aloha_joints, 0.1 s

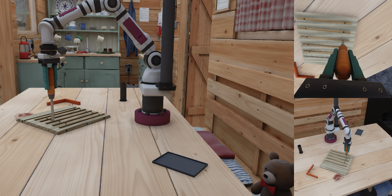R joints -6 34 84 -21 74 27, 448 50 937, -1 0 -100, 66 75 -1, 30. Camera 188 1221 1149, -13 -97 -22, -99 12 2
[-0.112, 0.588, 1.465, -0.360, 1.292, 0.474, 0.37]

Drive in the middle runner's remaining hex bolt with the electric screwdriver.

[-0.110, 0.589, 1.473, -0.352, 1.277, 0.476, 0.00]
